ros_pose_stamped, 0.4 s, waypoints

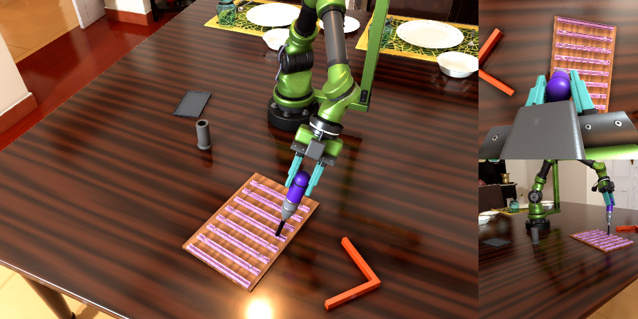R 470 166 184, 47 -19 -86, 3 -97 23, 35. Camera 1064 321 819, -66 -33 -68, -41 91 -4
pose: {position: {x: 0.4701, y: 0.1660, z: 0.1838}, orientation: {x: 0.964, y: 0.041, z: 0.237, w: 0.109}}
gripper: {position: 0.0352}

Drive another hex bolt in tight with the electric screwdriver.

pose: {position: {x: 0.4633, y: 0.1746, z: 0.1815}, orientation: {x: 0.958, y: 0.046, z: 0.250, w: 0.136}}
gripper: {position: 0.0000}
